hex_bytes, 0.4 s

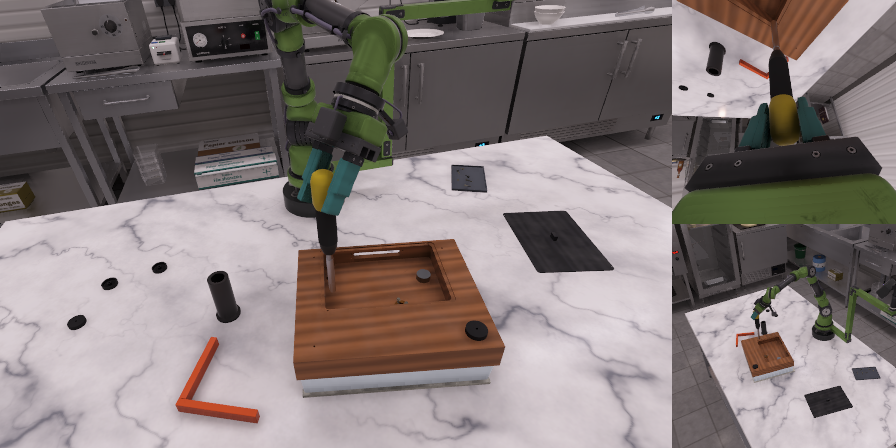R -37 288 462, -40 82 -41, 71 -1 -71, 38. Camera 592, -3 58 81, 100 5 0

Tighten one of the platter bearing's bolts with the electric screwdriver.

AA3AD266F73E8026CFFFF
